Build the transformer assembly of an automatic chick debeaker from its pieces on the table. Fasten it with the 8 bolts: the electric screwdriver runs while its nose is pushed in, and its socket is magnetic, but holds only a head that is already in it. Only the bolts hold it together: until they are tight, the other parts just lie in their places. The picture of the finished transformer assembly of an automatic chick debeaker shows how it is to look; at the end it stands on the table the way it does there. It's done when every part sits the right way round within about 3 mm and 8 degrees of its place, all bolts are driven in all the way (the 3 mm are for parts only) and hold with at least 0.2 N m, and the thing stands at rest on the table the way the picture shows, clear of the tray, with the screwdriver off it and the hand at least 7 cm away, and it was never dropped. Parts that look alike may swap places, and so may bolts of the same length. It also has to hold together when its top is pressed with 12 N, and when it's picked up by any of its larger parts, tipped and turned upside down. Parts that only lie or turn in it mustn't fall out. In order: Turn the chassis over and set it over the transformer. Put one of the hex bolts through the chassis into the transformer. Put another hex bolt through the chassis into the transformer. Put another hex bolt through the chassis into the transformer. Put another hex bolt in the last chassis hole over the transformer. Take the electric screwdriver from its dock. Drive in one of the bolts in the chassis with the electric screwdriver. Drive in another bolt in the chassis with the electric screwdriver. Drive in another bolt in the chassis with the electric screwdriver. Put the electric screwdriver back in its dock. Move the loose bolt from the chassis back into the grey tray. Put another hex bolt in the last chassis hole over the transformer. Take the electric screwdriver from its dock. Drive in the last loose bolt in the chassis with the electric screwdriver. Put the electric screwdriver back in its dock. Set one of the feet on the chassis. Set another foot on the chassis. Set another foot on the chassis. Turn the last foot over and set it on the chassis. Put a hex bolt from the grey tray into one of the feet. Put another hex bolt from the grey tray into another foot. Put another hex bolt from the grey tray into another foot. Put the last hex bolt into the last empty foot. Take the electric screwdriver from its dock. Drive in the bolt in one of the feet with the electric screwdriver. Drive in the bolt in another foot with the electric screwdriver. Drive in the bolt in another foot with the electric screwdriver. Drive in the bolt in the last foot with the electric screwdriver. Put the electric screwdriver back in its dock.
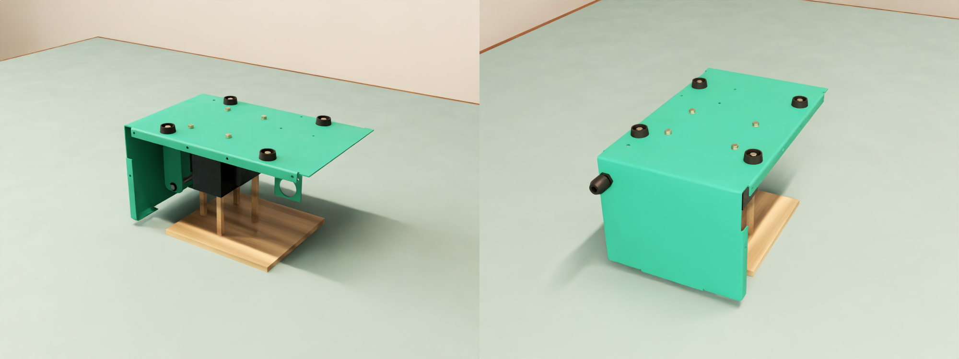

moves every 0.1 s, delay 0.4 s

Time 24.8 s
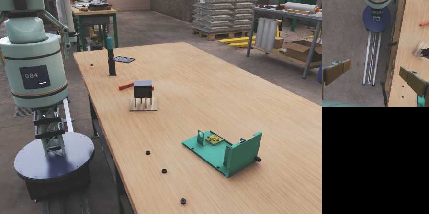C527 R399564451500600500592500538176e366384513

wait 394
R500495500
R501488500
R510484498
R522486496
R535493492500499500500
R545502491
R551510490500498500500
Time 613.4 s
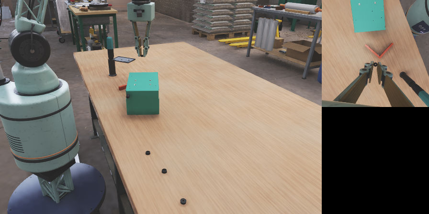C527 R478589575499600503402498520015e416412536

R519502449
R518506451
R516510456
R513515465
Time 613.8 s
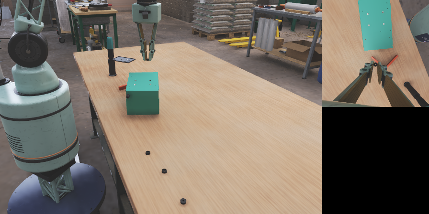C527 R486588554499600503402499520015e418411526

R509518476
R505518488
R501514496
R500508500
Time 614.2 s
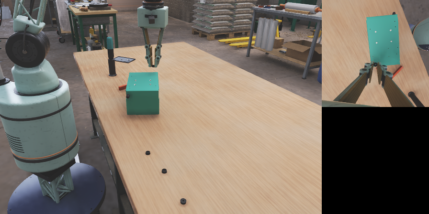C527 R493590535499600503402499520015e423411518

hold
hold
hold
hold
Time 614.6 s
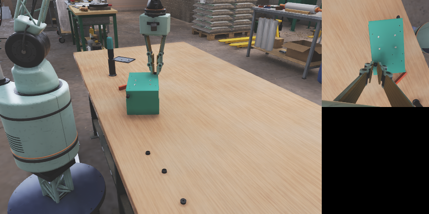C527 R495597531500600501402500520015e430414517

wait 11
R499502499499500499500
R499503499498500498500
R499503499
R500502500
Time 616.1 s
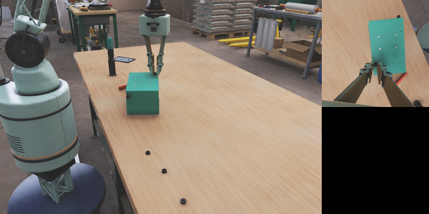C527 R495597531500600501402500520015e430414518

R500502500
R500502500
hold
R500500500
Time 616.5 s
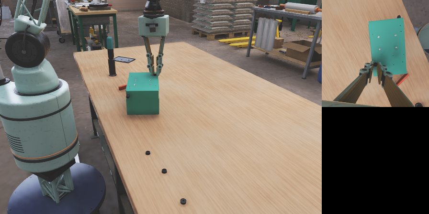C527 R495598530502600499402502520015e430414519

hold
hold
hold
hold
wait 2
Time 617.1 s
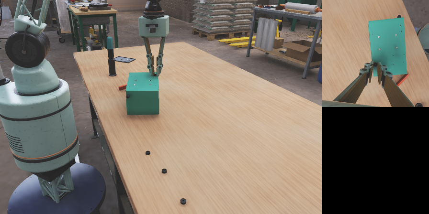C527 R495599530502600499402502520015e431414519

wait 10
R500500500500500500514
hold
hold
R500500500500500500493
R500501500500500500495
hold
hold
R500500500
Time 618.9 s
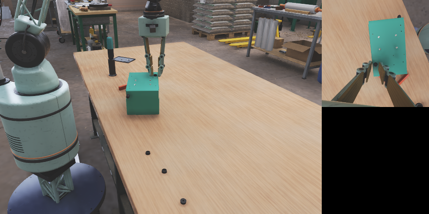C527 R495598530502600499402502520029e430414519

hold
hold
hold
hold
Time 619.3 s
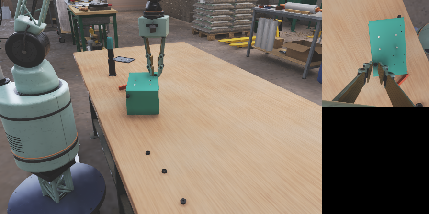C527 R495599530502600499402502520023e431414519

hold
hold
hold
hold
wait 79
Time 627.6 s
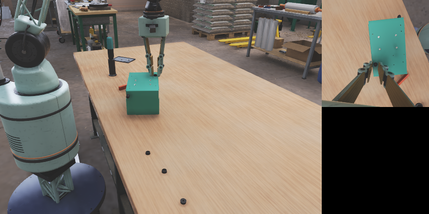C527 R495599530502600499402502520024e431414519

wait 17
R500494500
R500487498
R499482488500501500500
R500482476500504500500
R499486462500509500500
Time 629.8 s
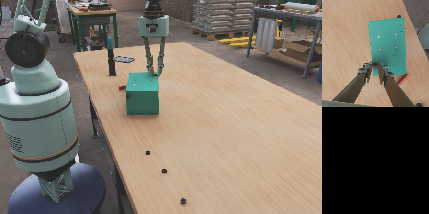C527 R495598530502600499402502520024e431414519

R499493452500513501506
R499501445500516501503
R498505443499518501504
R497507443498519500500
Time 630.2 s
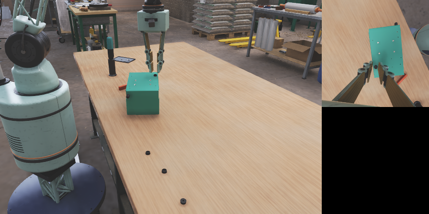C527 R494591524502600499403502523024e424412515

R498508444497519500503
R498509444497519501500
R499510444497519501500
R498510444497519501500
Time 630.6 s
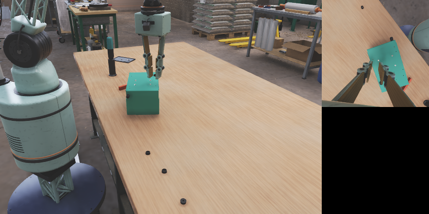C527 R494592499501600502412500548028e424411502

R498510445497519500503
R498511444497519500500
R498513444497519501500
R498514445497518501500
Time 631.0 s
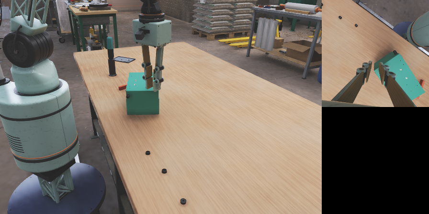C527 R493596476501600502429499570029e428414491

R498516446497518500500
R498519446498519500500
R498523448498519500504
R499527451497518501500
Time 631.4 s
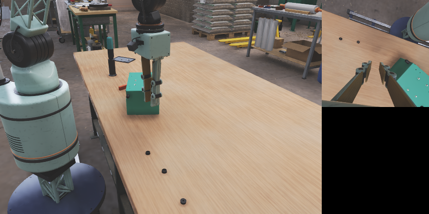C527 R493600453500600502450498586032e432417478

R499531457497516501500
R500533468497511500500
R499532480497506500497
R499525491
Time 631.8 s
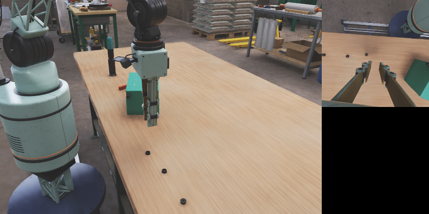C527 R492608434501600503471498596032e437422466

R500519496
R500510500
hold
hold
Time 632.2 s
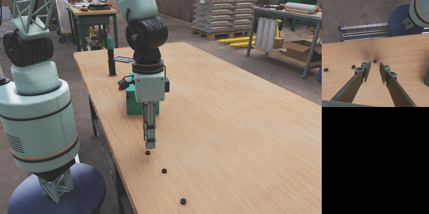C527 R492621422500600502485498599036e445431453

R500501500
hold
hold
hold
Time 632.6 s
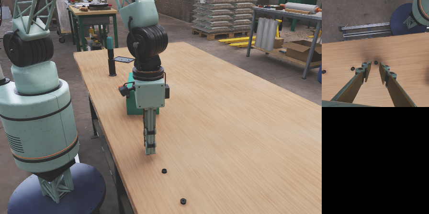C527 R492624422500600500485500599033e449434451

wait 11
R499500500500500500497
R499502501500500500507
R498504501500500500490
R499505501500500500496
R499505501500500500494
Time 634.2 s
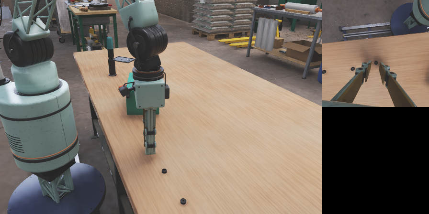C527 R492624422500600500485500599033e449434451

R500506501
R500506500500500500504
R500505500
R500503500
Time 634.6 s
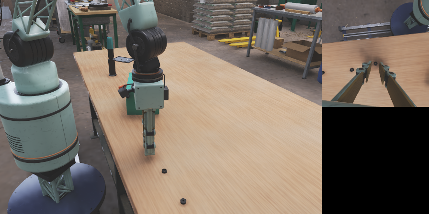C527 R491626422500600500485500599030e449434451

R500503500
R500502499
R500502500
R500500500
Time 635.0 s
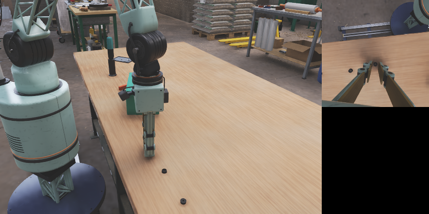C527 R491628423500600500485500599024e451436450

hold
hold
hold
hold
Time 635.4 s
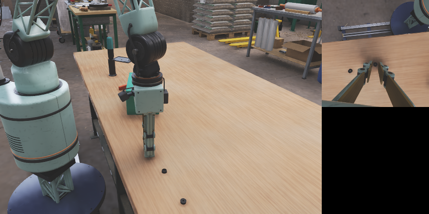C527 R491629423500600500485500599024e451436449

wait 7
R500500500500500500485
hold
hold
hold
hold
hold
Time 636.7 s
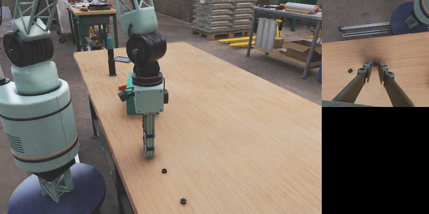C527 R491629423500600500485500599022e451436450

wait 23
R500498500
R500492500
R500483500
R500473500
R500465501
R501458500
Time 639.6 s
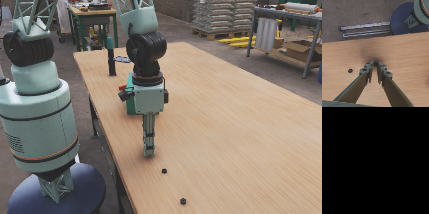C527 R491628423500600500485500599015e451436450

R501454500
R499454500
R499456500
R499460500
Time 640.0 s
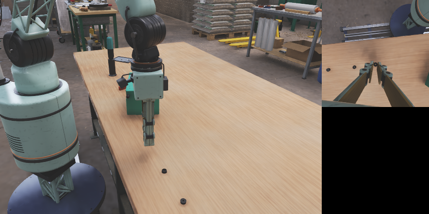C527 R491614423501600499485501599015e441427457

R500466500
R501475500
R500484500
R500493501
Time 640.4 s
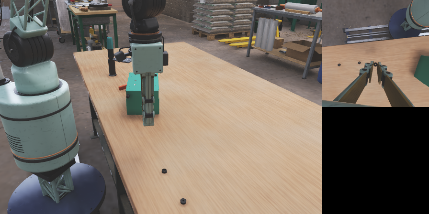C527 R491597423501600499485501599015e431420463

hold
hold
hold
B501500501
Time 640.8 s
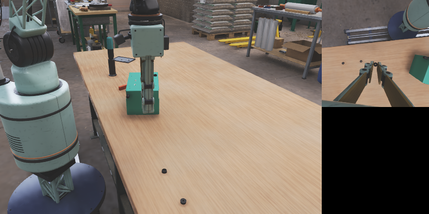C527 R491587423500600500485500599015e424416468

B503504508
B507510522
B514517538
B520523553
B525528564
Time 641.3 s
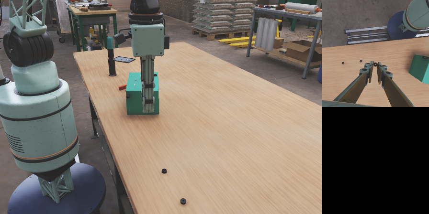C527 R491587423500600500485500599015e424416468

B529531571
B533530574
B534528573
B532524568
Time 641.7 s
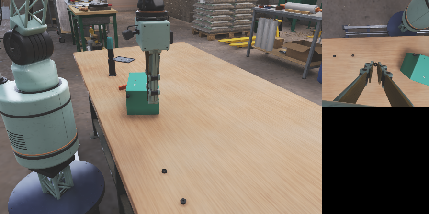C527 R496587448499600500473500596015e424416488

B529520561
B524514549
B517509535
B509505518
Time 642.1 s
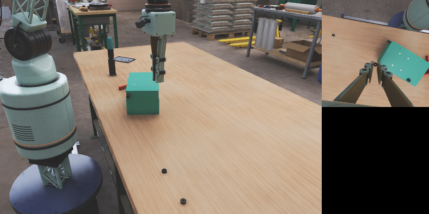C527 R499587489500600498456501590015e421416512

hold
hold
hold
hold
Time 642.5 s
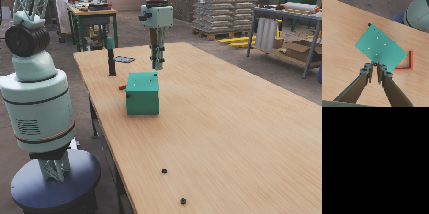C527 R497587522500600498443502582015e417416534

hold
hold
hold
hold
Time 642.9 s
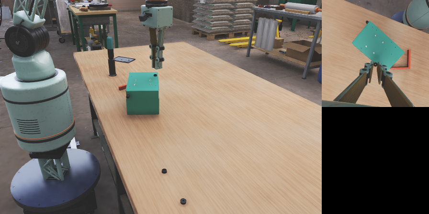C527 R497587524500600500442500582015e417416534

hold
hold
hold
hold
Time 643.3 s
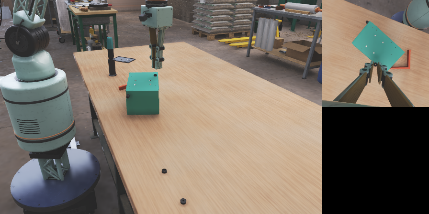C527 R497587524500600500442500582015e417416534

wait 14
R500496500
R500490499
R500487493500502500500
R500488483500506500500
R500495472500511500500
R500505463500514500500
R500516460500516500500
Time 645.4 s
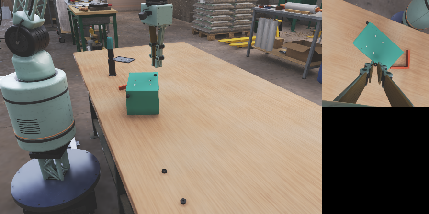C527 R497584523500600500443501582015e414415534

R500521462499516501500
R500523471498513500500
R500523481498509500500
R500520490498505499500
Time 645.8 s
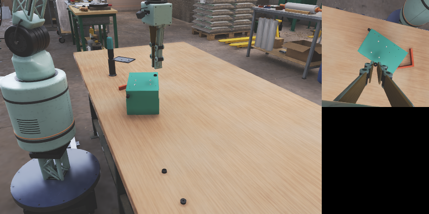C527 R497584511500600501457499590015e414415529

R500516496
R499509500
R500504501499500500500
hold
